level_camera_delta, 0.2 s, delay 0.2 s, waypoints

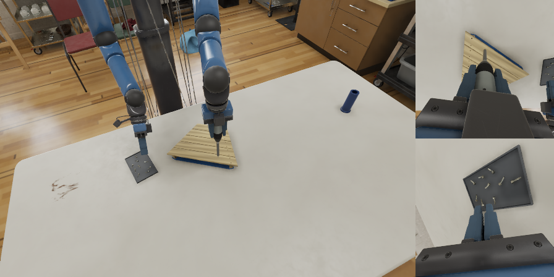R -313 770 591, 6 80 -60, -31 58 75, 8. L 0 615 548, -1 100 1, -99 -1 -17, 33. Base. Camera 832, -4 76 64, 100 6 0

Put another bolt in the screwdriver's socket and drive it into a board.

R494504481530539481501 L549512490500500500467 B500500500
